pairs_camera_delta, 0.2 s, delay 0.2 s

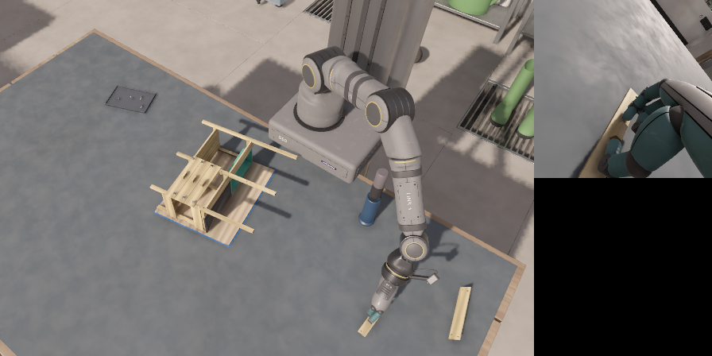R 277 335 1164, -1 59 81, -65 61 -45, 17, tips 14 19 90, 14 59 91, 5 37 62. Base. Camera 1138, 1 -59 -81

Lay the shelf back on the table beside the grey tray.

position x=+0 y=+3 z=+6 rotation rx=-0.2 ry=+0.0 rz=-0.1 grip=+1 thumb thumb_x=+0 thumb_y=+0 thumb_z=+0 index index_x=-1 index_y=+1 index_z=+1 middle middle_x=+0 middle_y=+0 middle_z=+0 | base forward=+0 left=+0 turn_left=+0.0
